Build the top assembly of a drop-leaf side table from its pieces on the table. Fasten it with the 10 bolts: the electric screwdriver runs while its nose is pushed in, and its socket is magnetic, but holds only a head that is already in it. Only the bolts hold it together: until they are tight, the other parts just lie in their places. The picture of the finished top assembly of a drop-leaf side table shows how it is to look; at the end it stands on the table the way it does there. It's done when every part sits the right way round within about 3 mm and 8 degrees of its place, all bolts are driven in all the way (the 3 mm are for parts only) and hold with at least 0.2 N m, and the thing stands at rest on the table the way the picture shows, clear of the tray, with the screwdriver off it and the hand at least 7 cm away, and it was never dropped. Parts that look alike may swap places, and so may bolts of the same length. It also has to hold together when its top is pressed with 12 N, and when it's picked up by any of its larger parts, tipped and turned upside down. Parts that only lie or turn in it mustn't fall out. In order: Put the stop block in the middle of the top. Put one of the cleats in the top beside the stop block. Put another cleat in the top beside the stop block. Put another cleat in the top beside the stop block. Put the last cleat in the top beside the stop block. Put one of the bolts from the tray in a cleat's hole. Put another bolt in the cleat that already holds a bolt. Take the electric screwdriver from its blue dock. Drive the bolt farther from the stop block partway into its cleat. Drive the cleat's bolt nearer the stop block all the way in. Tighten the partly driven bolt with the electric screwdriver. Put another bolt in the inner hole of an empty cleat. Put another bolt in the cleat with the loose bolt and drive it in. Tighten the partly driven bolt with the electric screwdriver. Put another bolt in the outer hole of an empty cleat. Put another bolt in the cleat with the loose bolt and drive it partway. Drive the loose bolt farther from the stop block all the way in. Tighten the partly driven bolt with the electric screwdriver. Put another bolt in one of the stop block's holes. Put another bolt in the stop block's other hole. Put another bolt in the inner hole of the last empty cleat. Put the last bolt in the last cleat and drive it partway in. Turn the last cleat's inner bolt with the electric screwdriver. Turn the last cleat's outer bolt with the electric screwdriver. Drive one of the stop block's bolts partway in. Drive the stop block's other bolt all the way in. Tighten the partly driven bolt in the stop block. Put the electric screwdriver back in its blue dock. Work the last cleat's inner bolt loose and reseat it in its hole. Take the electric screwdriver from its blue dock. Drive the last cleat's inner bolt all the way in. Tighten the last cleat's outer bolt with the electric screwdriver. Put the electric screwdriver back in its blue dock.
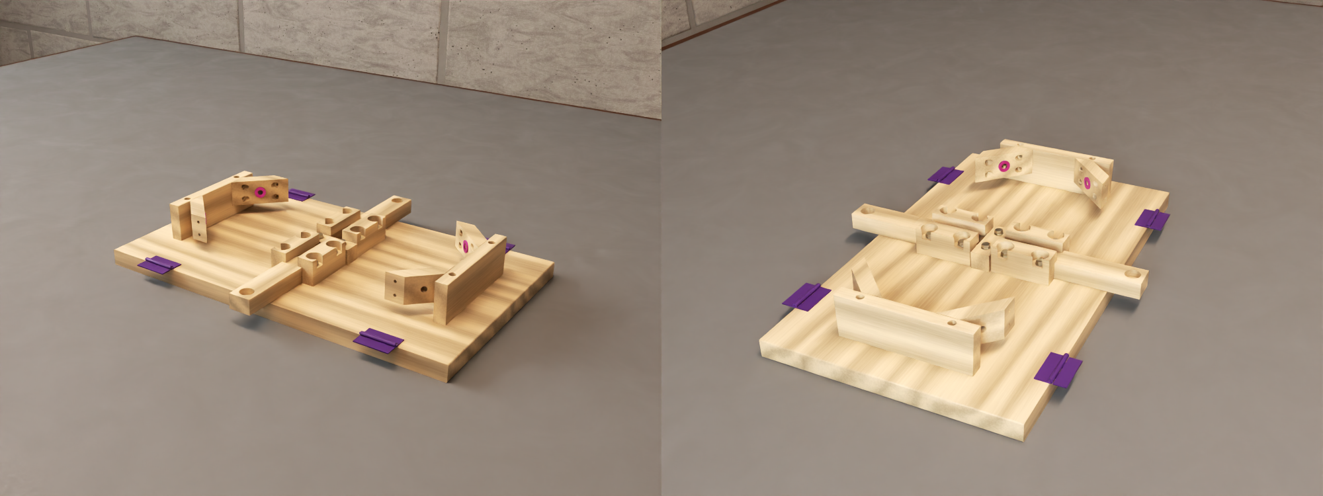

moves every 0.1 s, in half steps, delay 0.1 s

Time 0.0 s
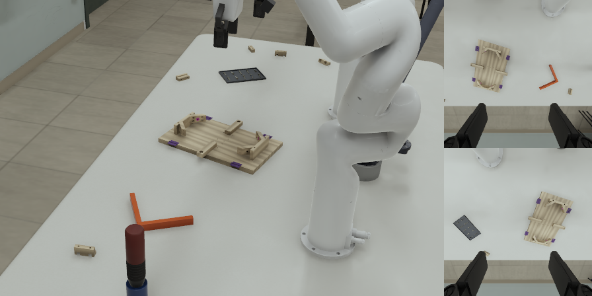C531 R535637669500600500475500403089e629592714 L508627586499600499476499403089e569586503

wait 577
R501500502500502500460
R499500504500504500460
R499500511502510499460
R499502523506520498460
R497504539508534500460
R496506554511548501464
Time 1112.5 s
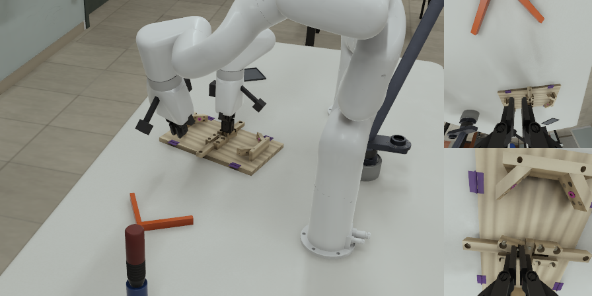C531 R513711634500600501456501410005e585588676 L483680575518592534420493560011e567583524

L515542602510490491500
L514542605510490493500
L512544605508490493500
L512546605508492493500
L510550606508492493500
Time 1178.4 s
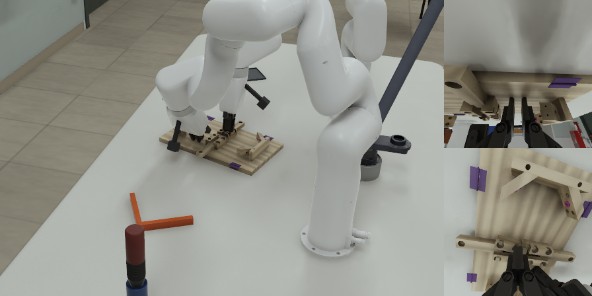C531 R514710633495600494468492406006e588586677 L491716629524583550412497547011e536596550

R499498503506500494500
R499496503508500491500
R501498504508500493500
R497496503505500496500
R501500502503500497500
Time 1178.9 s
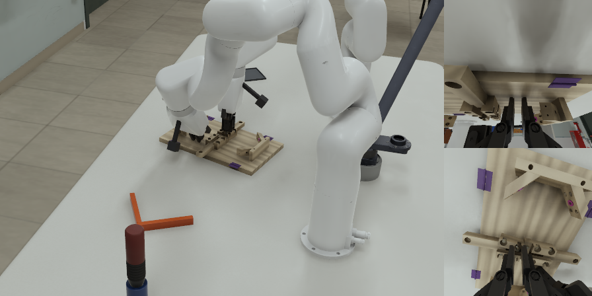C531 R513710633500600499468499405011e587587677 L491716629524583550412497547011e536596550

hold
R500500500
hold
hold
hold
hold
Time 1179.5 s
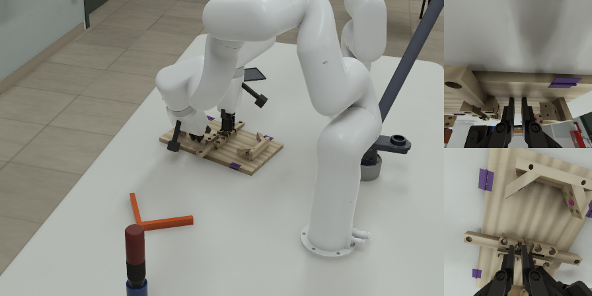C531 R513709633501600500468500405011e586587677 L491716629524583550412497547011e536596550

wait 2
L500502500
L502504499
L502506499
L503508497
hold
L504510499
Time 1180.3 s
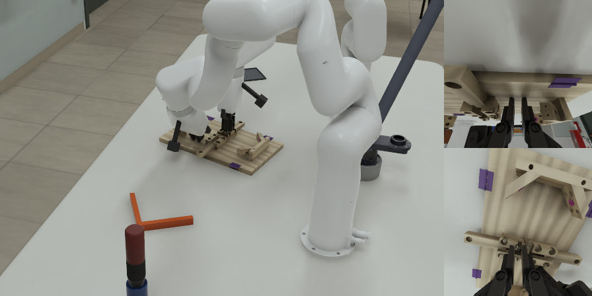C531 R513709633501600500468500405011e586587677 L491716629524583550412497547011e536596550

hold
hold
hold
hold
hold
hold
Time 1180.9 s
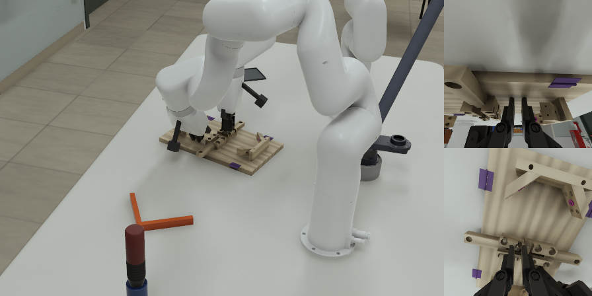C531 R513709633501600500468500405011e586587677 L491716629524583550412497547011e536596550

L505512496
L505514496
L505516496
L507518496
L507520496
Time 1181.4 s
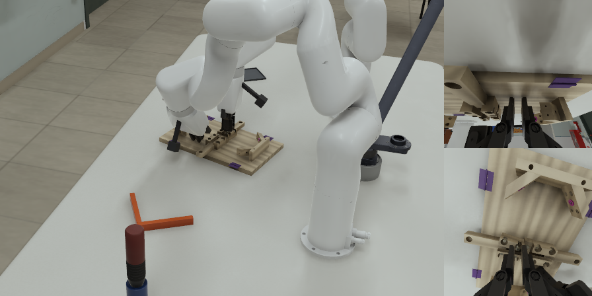C531 R513709633501600500468500405011e586587677 L491716629524583550412497547011e536596550

hold
hold
hold
hold
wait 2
L507522496
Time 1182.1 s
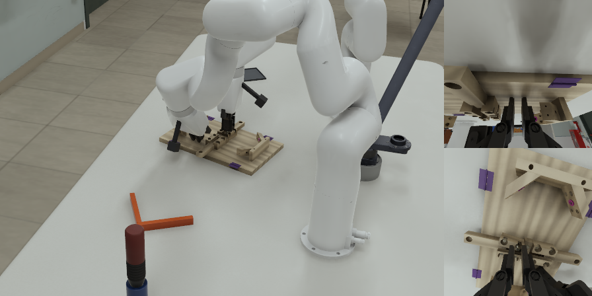C531 R513709633501600500468500405011e586587677 L491716629523583550412497547011e536596550

L509524495
hold
L511528494
hold
L511530494
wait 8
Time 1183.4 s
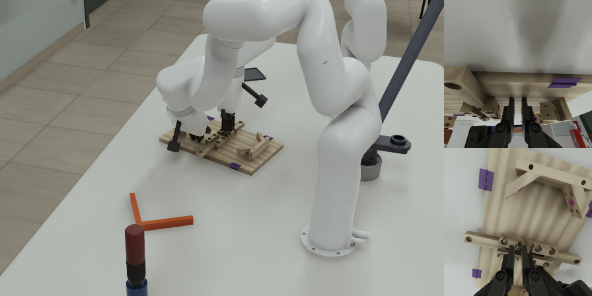C531 R513709633501600500468500405011e586587677 L491716629523583550412497547011e536596550

hold
hold
hold
hold
hold
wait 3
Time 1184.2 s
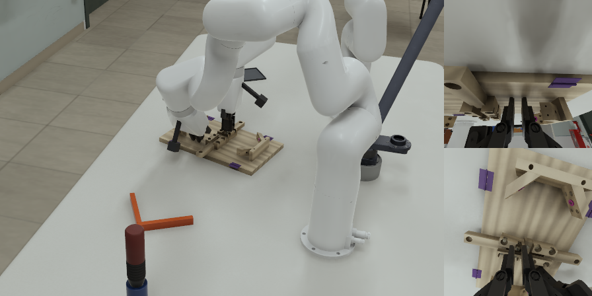C531 R513709633501600500468500405011e586587677 L491716629523583550412497547011e536596550

hold
hold
hold
hold
hold
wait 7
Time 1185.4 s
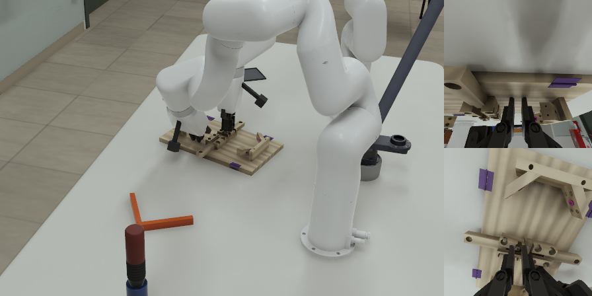C531 R513709633501600500468500405011e586587677 L491716629523583550412497547011e536596550

hold
hold
hold
hold
hold
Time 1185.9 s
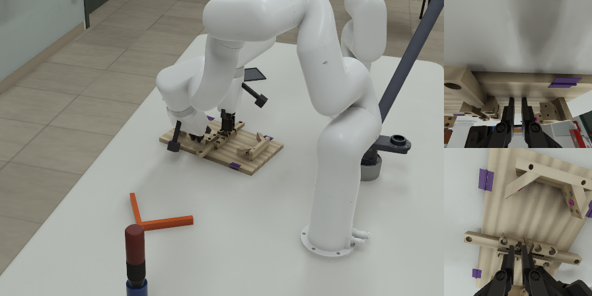C531 R513709633501600500468500405011e586587677 L491716629523583550412497547011e536596550

hold
hold
hold
hold
hold
hold
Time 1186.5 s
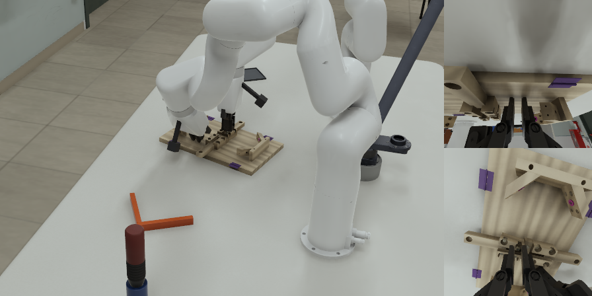C531 R513709633501600500468500405011e586587677 L491716629523583550412497547011e536596550

hold
hold
hold
hold
hold
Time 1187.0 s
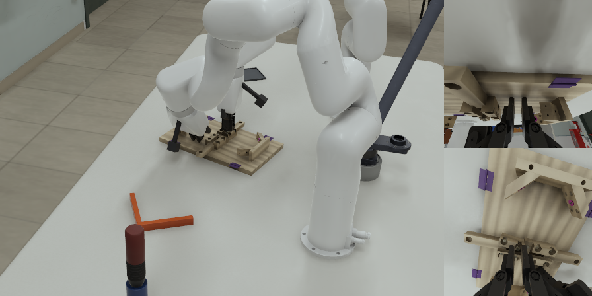C531 R513709633501600500468500405011e586587677 L491716629523583550412497547011e536596550

hold
hold
hold
hold
hold
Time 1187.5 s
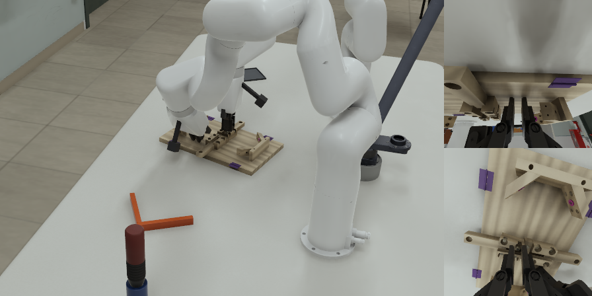C531 R513709633501600500468500405011e586587677 L491716629523583550412497547011e536596550

hold
hold
hold
hold
hold
hold
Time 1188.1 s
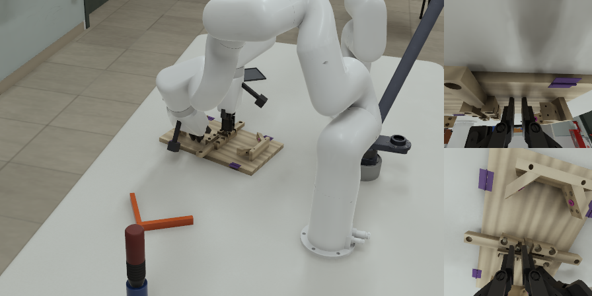C531 R513709633501600500468500405011e586587677 L491716629523583550412497547011e536596550

hold
hold
hold
hold
hold
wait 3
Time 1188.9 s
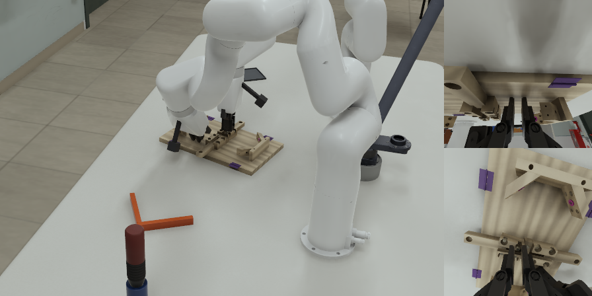C531 R513709633501600500468500405011e586587677 L491716629523583550412497547011e536596550

hold
hold
hold
hold
hold
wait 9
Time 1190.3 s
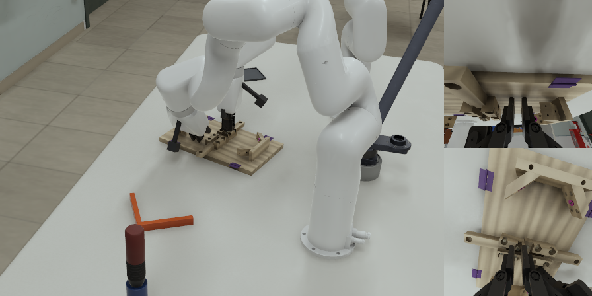C531 R513709633501600500468500405011e586587677 L491716629523583550412497547011e536596550

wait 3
R500502500500502500500
R500502500500506500500
R500502500500512500500
R500502500500522500500
R501502502500528500500
R501504502500532500500
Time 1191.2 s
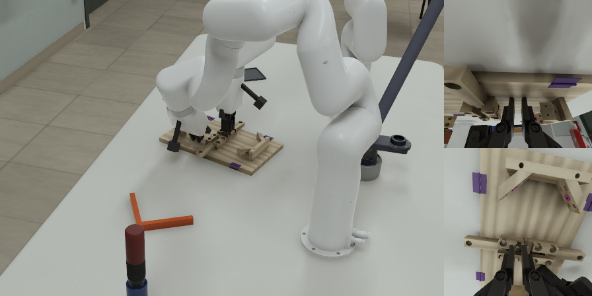C531 R513710634501600500452500412011e586587677 L491716629523583550412497547011e536596550

R499504503500532500500
R500504500500532500500
R498502501500532500500
R500502500500530500500
R499502503500526500500
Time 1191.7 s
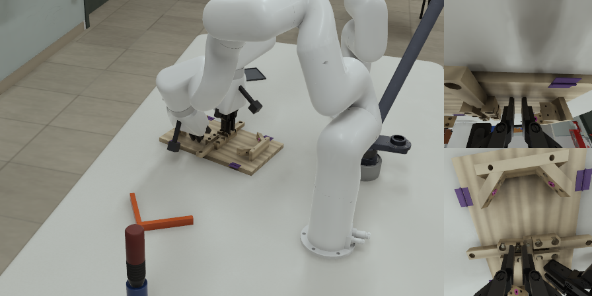C531 R513710634500600500431500428011e586587676 L491716629523583550412497547011e536596550

R500502500500518500500
R498502501500510500500
hold
hold
hold
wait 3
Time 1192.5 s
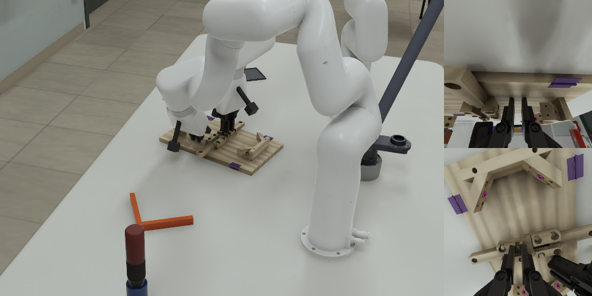C531 R513711634500600500425500434011e585587676 L491716629523583550412497547011e536596550

hold
hold
hold
hold
hold
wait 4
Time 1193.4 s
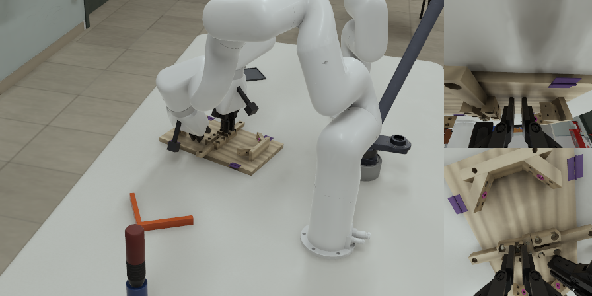C531 R513711634500600500425500434011e585587676 L491716629523583550412497547011e536596550

hold
hold
hold
hold
hold
hold
